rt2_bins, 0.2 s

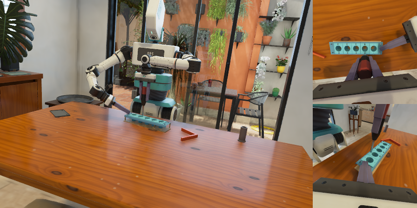R 358 -39 61, -37 79 -49, 91 42 0, 0. L 341 60 168, -1 1 -100, 3 -100 -1, 34. Base. Camera 1725 634 500, -92 -32 -23, -35 93 10

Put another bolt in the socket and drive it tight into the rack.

0 128 128 128 128 128 128 251 128 128 128 128 128 128 255 128 128 128
